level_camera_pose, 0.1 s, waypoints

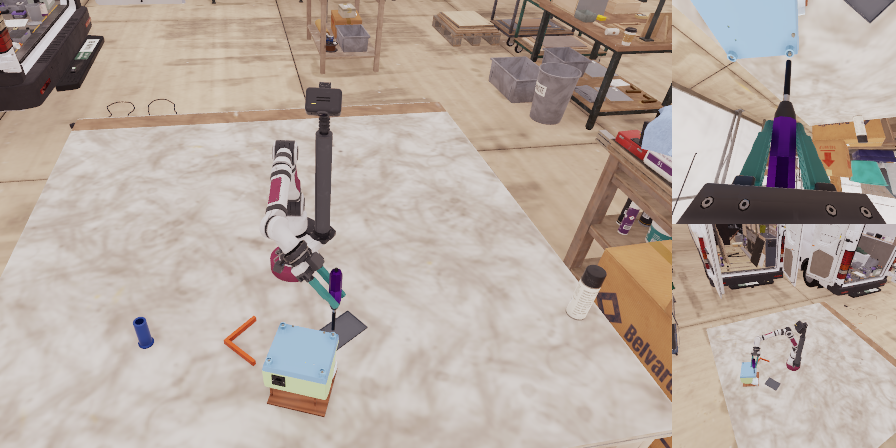R 34 941 869, 66 68 -31, 42 1 91, 30. Camera 1292, 2 63 78, 100 -3 0
R509735467566568469542501591030

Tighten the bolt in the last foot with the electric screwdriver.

R509739467566568468542501591000
